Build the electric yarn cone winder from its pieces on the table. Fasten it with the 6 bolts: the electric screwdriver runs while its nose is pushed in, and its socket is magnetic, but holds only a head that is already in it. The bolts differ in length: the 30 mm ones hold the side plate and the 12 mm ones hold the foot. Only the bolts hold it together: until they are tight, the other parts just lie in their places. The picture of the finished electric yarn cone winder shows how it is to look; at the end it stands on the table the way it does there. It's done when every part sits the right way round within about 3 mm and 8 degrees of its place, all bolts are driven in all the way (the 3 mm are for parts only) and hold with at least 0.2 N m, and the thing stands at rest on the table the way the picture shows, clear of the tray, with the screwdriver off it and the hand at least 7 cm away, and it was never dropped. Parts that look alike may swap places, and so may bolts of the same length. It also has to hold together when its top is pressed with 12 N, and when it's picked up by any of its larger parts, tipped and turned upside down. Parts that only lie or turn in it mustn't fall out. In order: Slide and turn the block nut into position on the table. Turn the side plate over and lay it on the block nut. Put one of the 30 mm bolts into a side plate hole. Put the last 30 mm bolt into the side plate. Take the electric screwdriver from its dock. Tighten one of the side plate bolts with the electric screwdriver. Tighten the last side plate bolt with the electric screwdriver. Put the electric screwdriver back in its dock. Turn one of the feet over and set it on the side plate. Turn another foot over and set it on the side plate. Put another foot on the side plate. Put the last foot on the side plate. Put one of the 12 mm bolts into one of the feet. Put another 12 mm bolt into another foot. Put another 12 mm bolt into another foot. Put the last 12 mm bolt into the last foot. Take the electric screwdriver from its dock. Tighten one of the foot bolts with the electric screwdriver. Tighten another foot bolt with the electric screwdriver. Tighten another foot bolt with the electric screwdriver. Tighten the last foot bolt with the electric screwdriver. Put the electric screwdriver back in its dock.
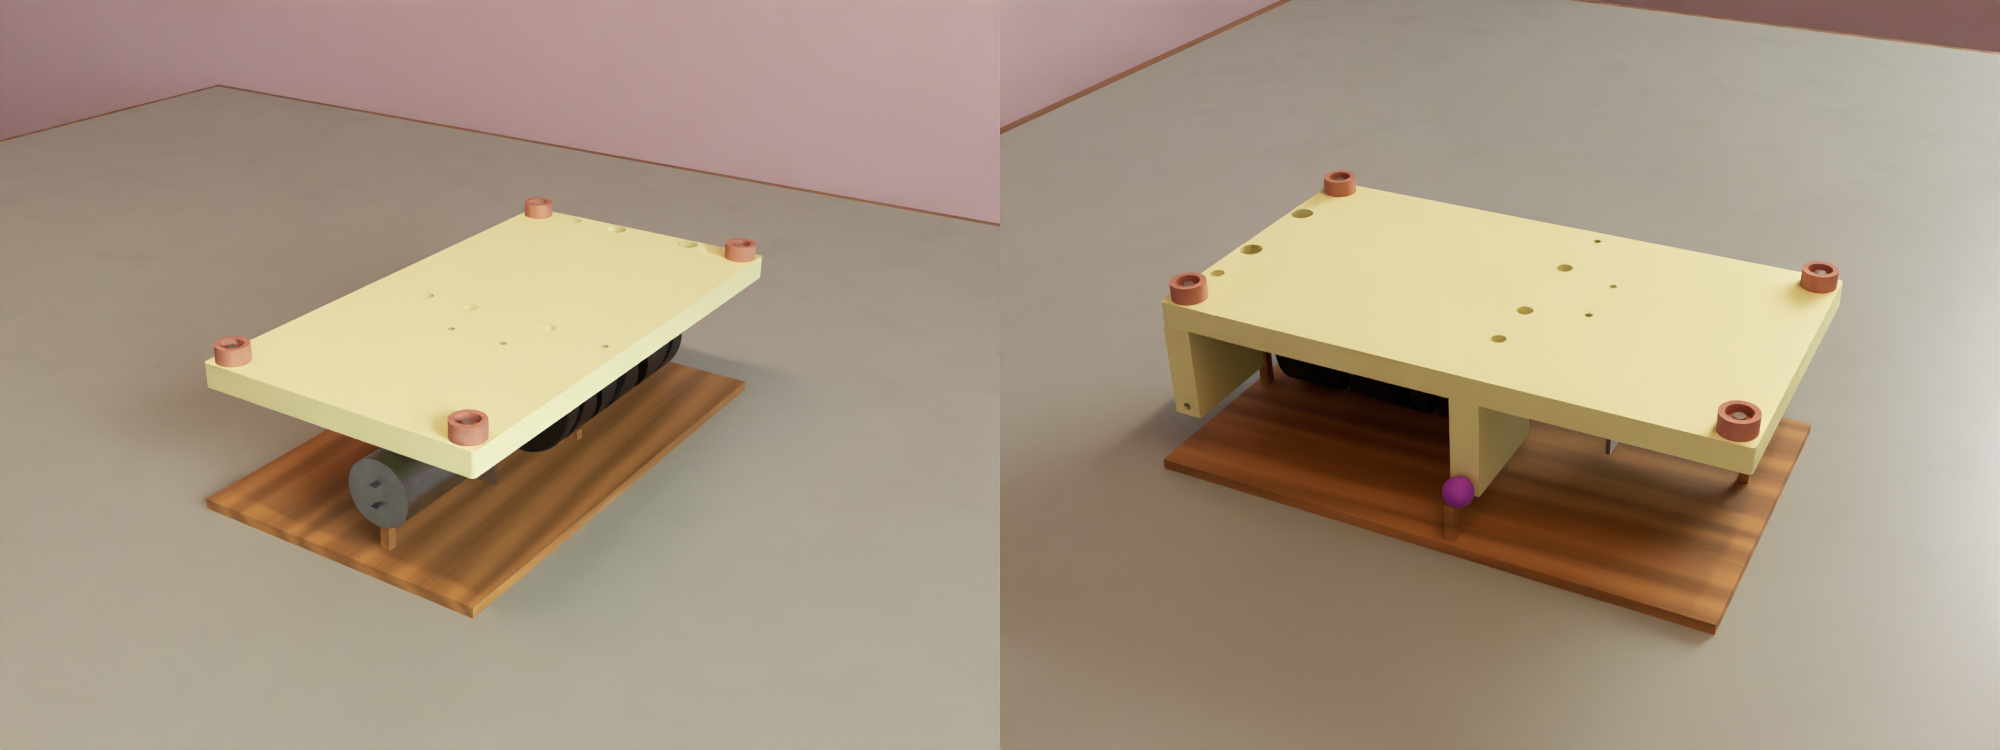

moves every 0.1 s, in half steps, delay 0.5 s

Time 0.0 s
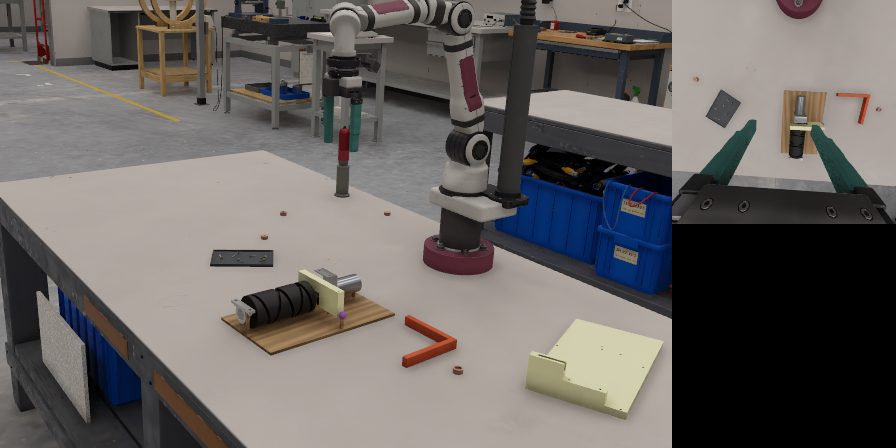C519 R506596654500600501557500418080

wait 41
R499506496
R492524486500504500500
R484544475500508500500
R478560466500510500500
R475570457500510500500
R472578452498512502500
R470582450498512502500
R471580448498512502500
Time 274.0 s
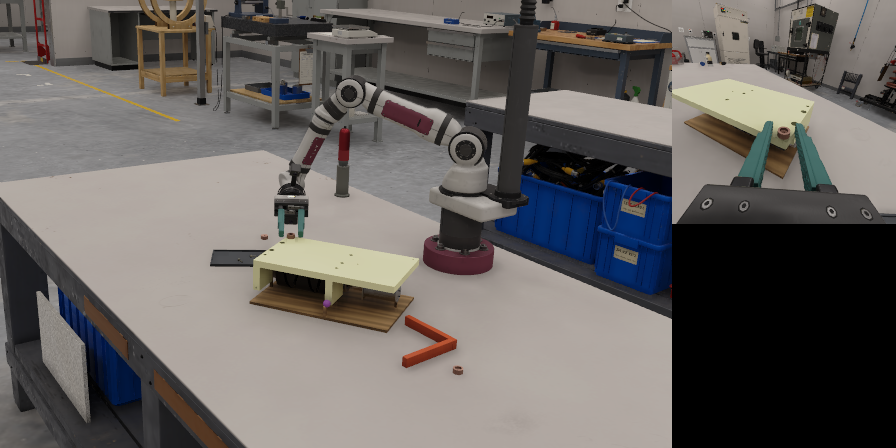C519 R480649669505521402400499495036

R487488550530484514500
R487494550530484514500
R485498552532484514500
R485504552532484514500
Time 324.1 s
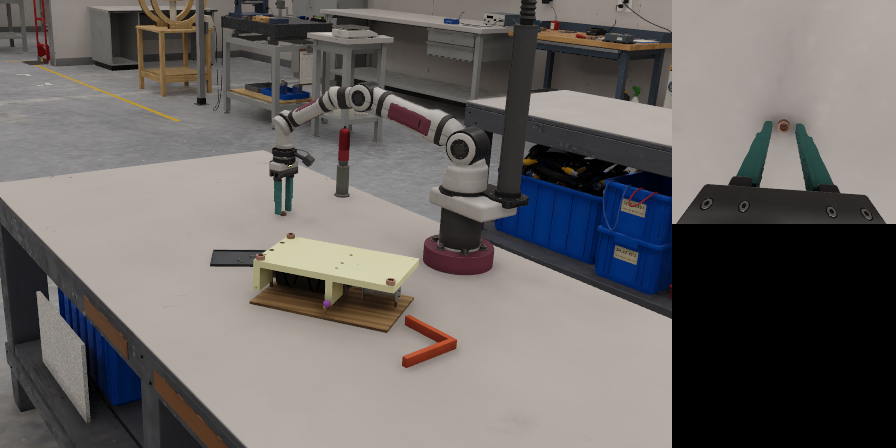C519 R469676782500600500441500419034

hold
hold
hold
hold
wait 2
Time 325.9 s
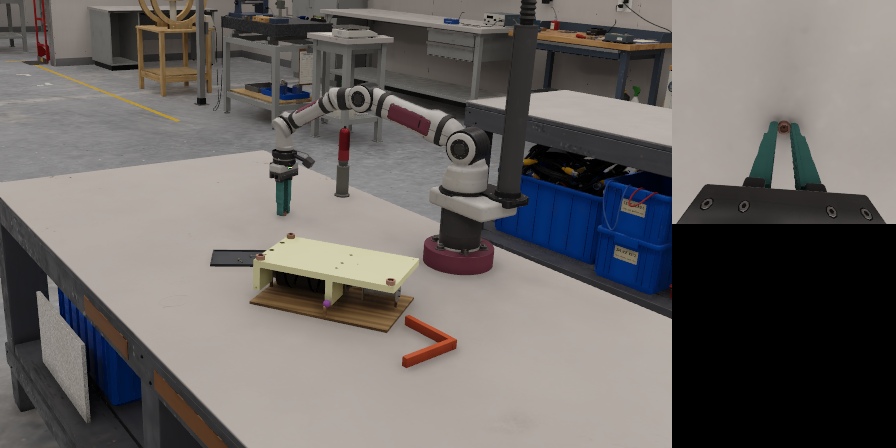C519 R469676781500600500441500419018

R545466419498474498500
R548466413498472498500
R548470411498472498500
R551474410498470498500
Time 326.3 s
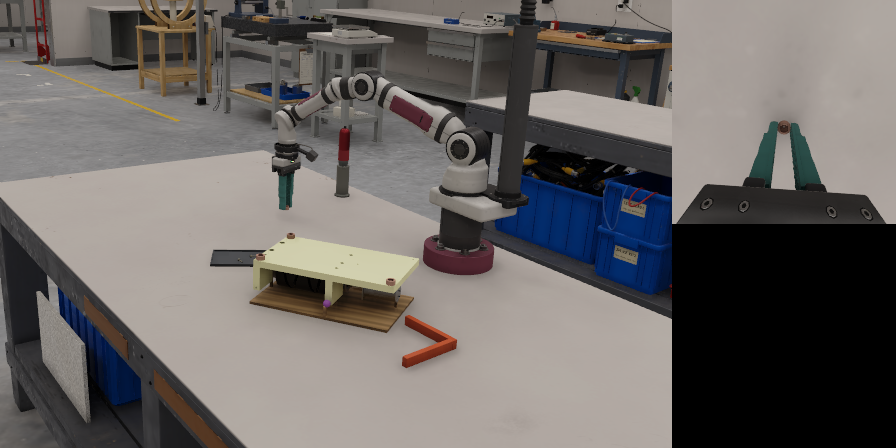C519 R473669776499600501447500415018

R553478408498470498500
R553480408498470498500
R551480408496470497500
R550480405496470497500
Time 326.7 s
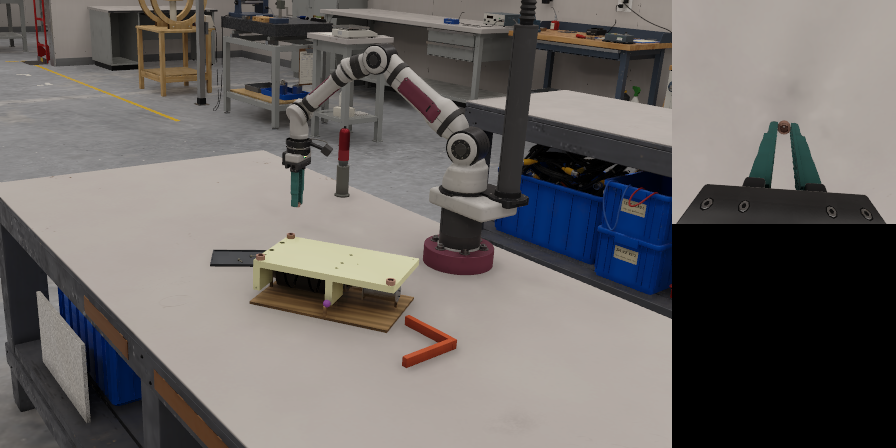C519 R482662759499600501464501407018

R550478405498470498500
R551480406498470498500
R553482406498470498500
R554484404496470497500
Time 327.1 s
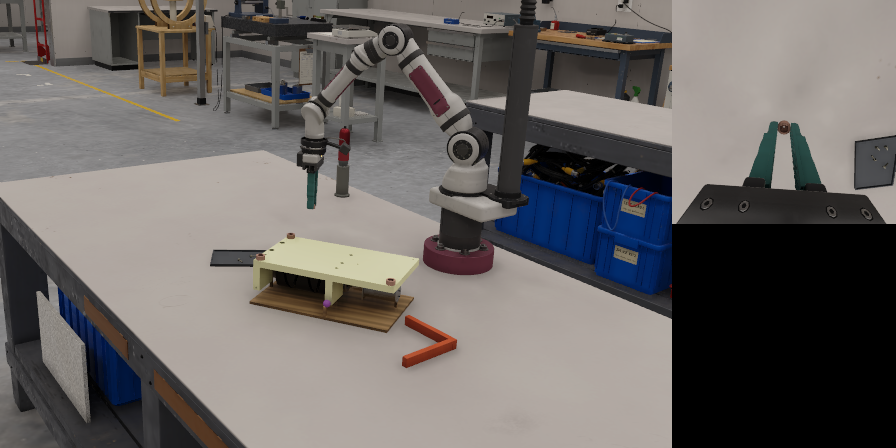C519 R492658740499600501484501401018

R552484402496468497500
R554486402496468497500
R554486404496470497500
R554488404496470497500
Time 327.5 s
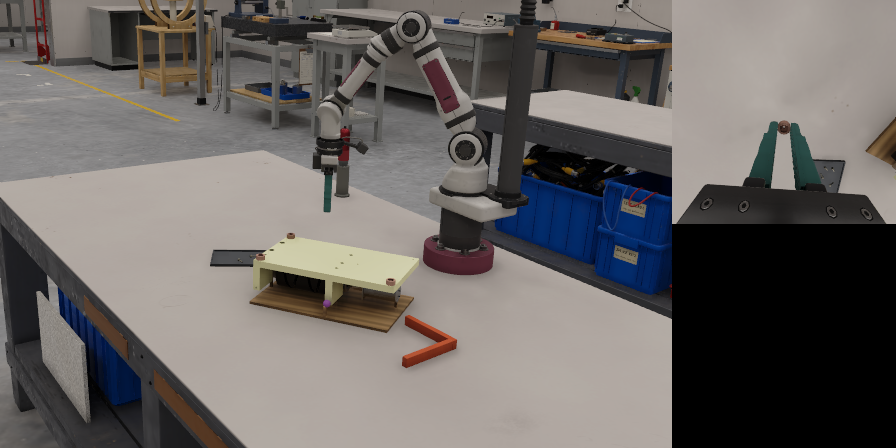C519 R503653721499600502506502400018

R554490402496470497500
R556490402496470499500
R556490404496468499500
R555492406496468497500
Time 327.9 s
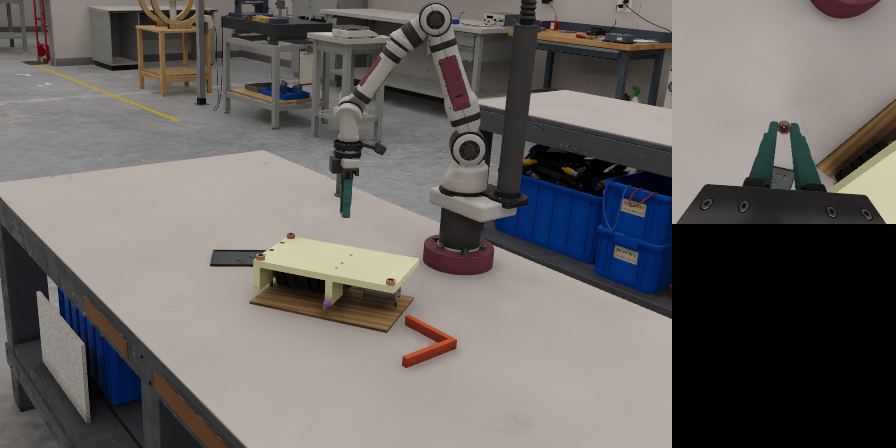C519 R514650701499600501527502404018

R555494408497470495500
R553496408496470497500
R551496406496470497500
R552494404496468497500
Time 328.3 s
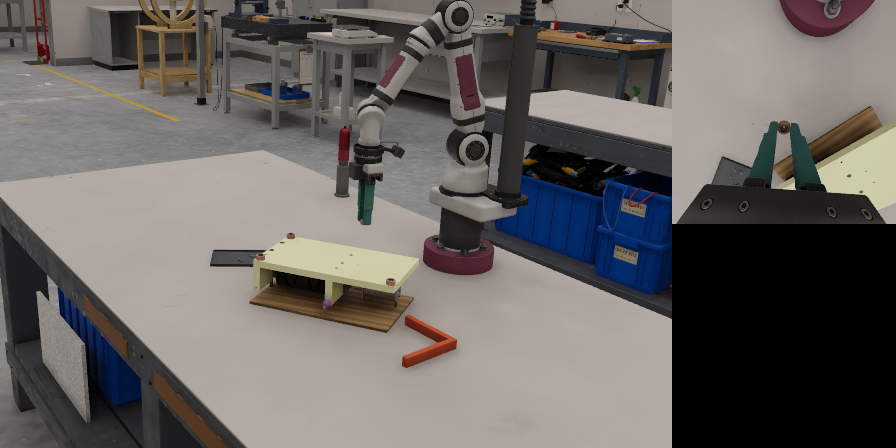C519 R525648682498600502547502412018

R550496405496470497500
R546504415496474497500
R539510432497478495500
R527516450497484495500
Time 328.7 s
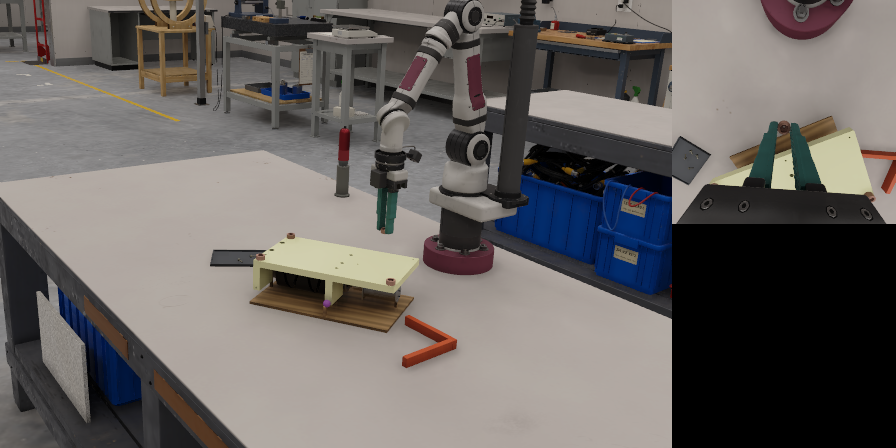C519 R535647663498600502565503424018

R518520467496490497500
R509522483
R503518494498498500500
hold
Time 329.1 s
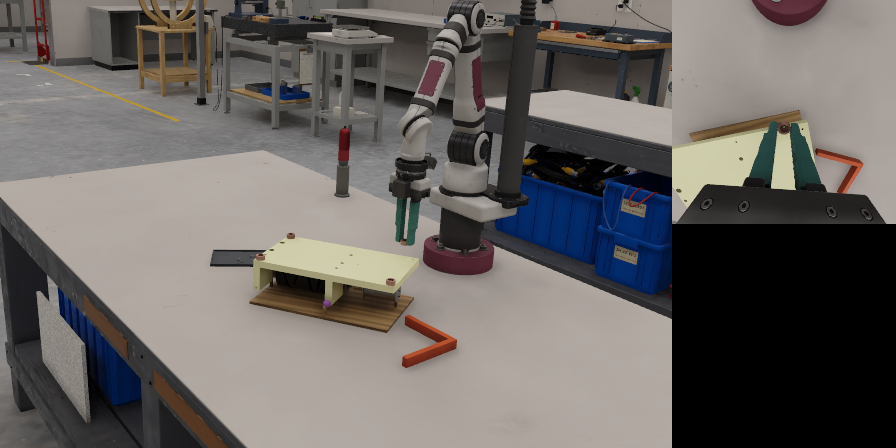C519 R544648647499600502578502438018

hold
hold
hold
hold
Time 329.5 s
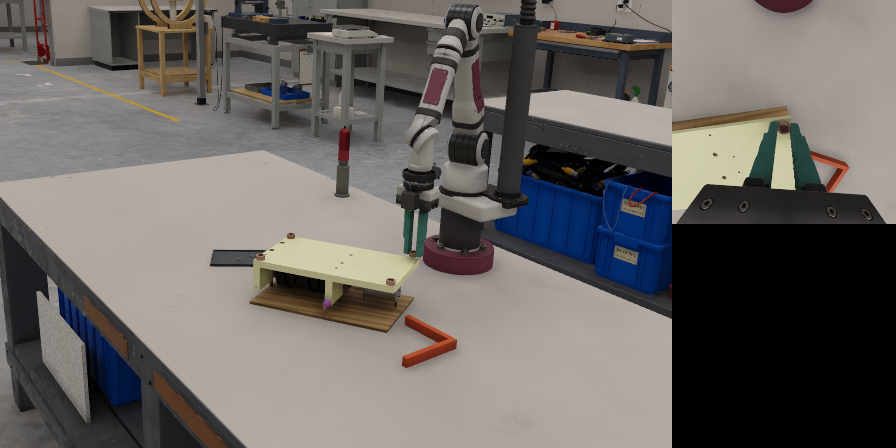C519 R547652642500600500581500441018

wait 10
R500502498
R498502498
R499502496
R501504496
R500502498
hold
hold
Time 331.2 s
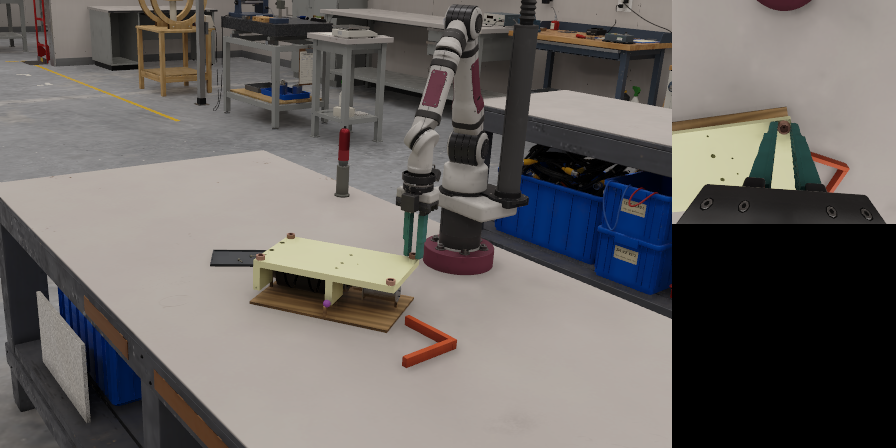C519 R547652642500600500581500441018

hold
hold
hold
hold
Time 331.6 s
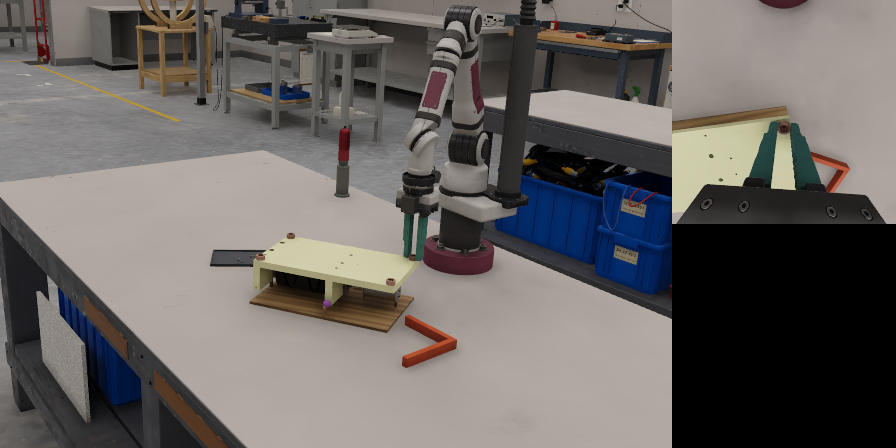C519 R546653642500600500581500441018

R500502502
hold
hold
hold
hold
R500500500500500500514
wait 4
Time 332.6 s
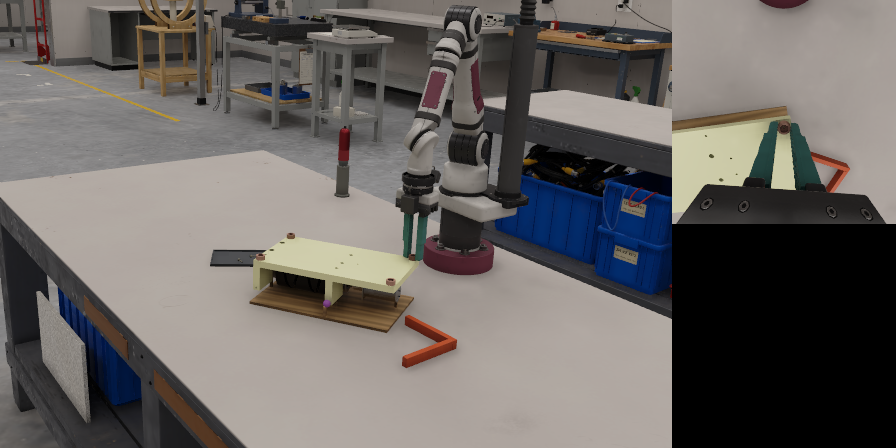C519 R546653642500600500581500441018

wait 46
R498492502
R493478503500498500500
R482462509500494500500
R469452517500486500500
R451450526500480500500
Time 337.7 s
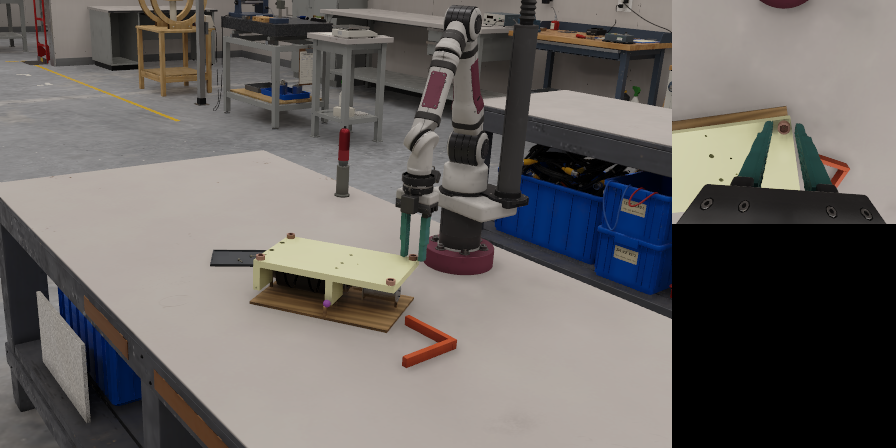C519 R546653642500600500581500441032

R433452535502472500500
R418458540502466502479
R409464543502464502500
R407472544502462502500
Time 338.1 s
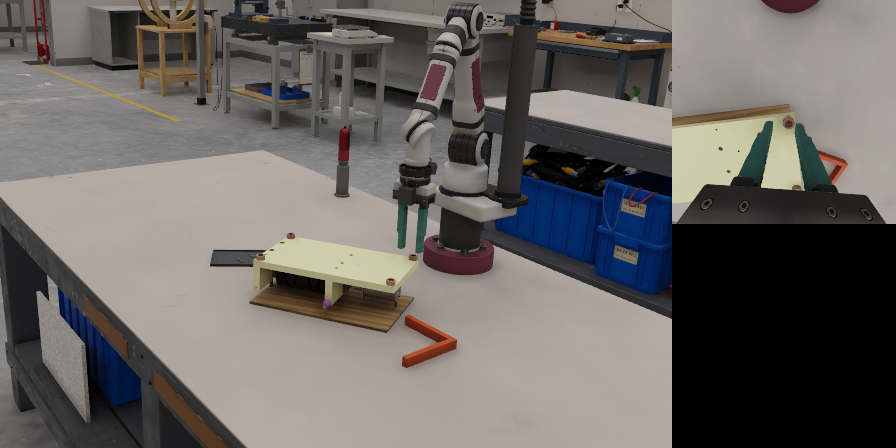C519 R543646644500600500584500445032

R407480544504460503500
R407490544504460503500
R404496546504462503500
R404504548501462504500
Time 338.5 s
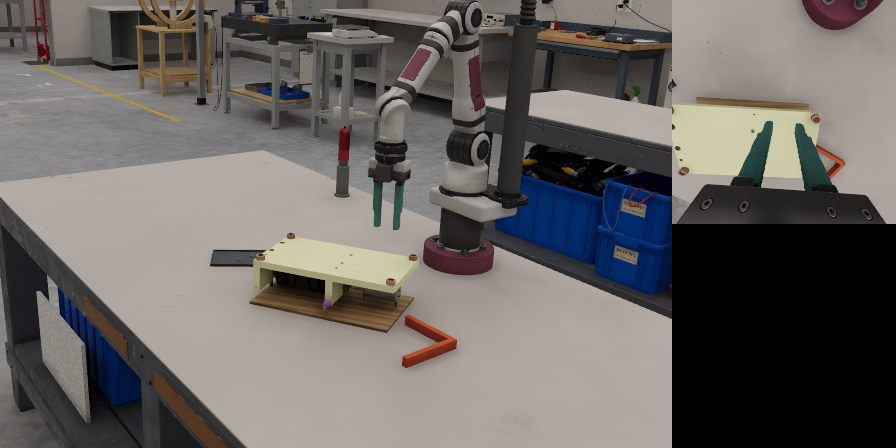C519 R527637651501600499594499465018

R404512550501460504500
R404522550502460502500
R404530548502462502500
R406538546501462504500
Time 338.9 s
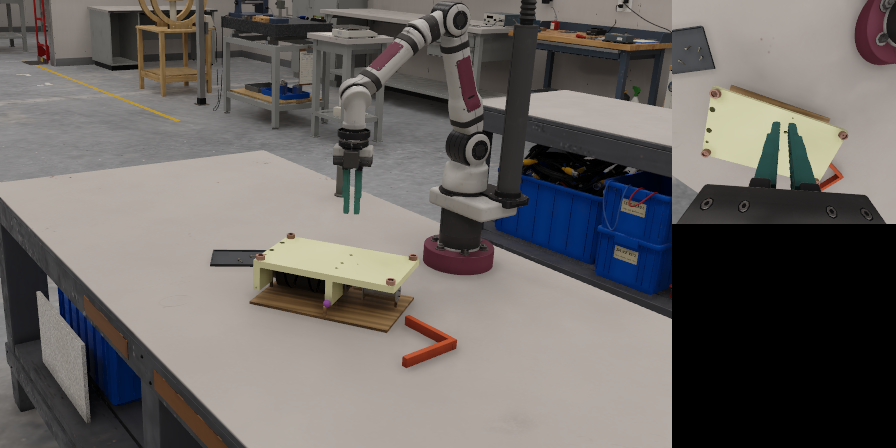C519 R508634660501600500600499492011

R407544544501462504500
R409548543501464504500
R411552541501464504500
R414558539501466504500
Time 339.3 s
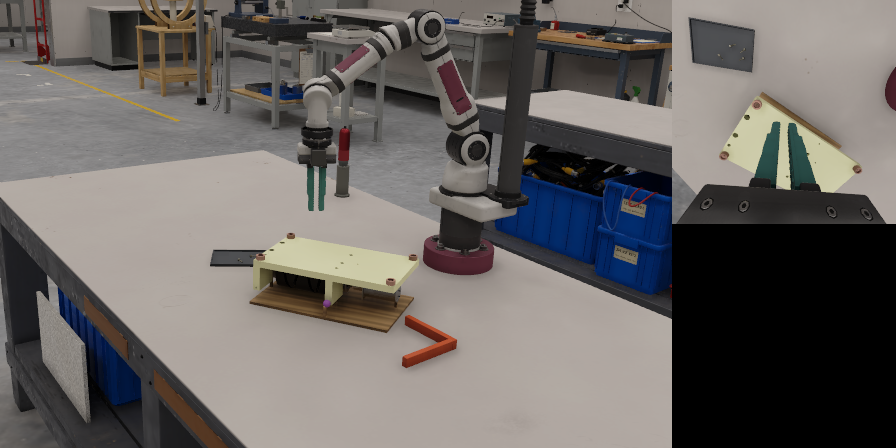C519 R487639671502600499597499523011

R416562538501466504500
R421566535501468504500
R427568532502472502500
R436568527502476502500
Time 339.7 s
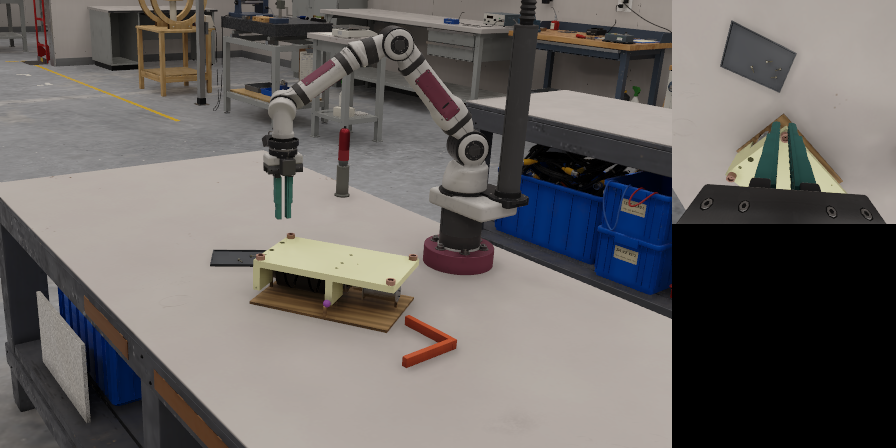C519 R471647679501600500590499544011

R453566522499480504500
R469560515499486504500
R480548509
R489532502
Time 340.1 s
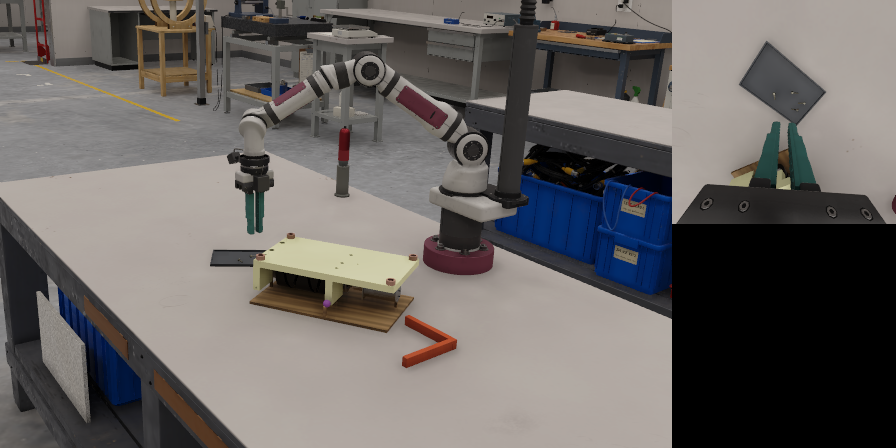C519 R453662687502600500577499564011

hold
R498504500500498502500
hold
hold
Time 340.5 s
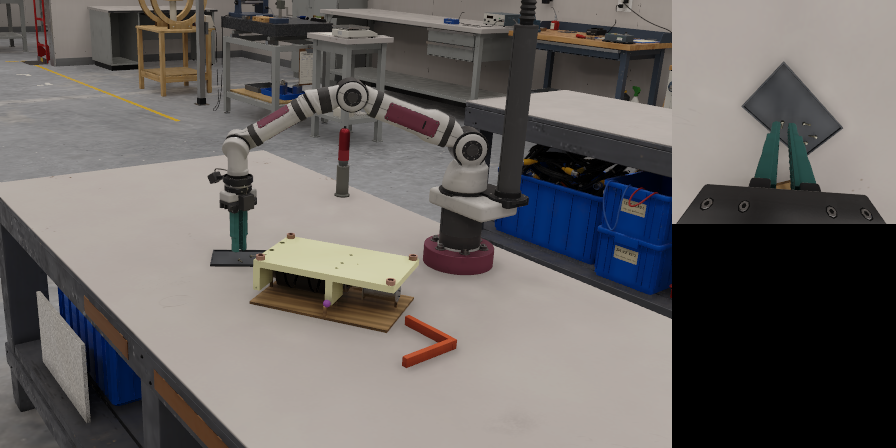C519 R448672690501600500571499570011

hold
hold
hold
hold
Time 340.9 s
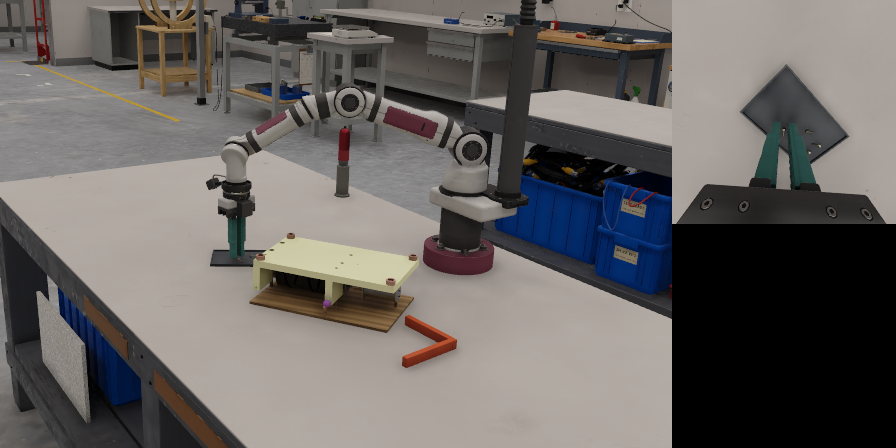C519 R447674690500600500570500571011

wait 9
R500504500
R502508500
R502510500
R500510500
hold
hold
hold
hold
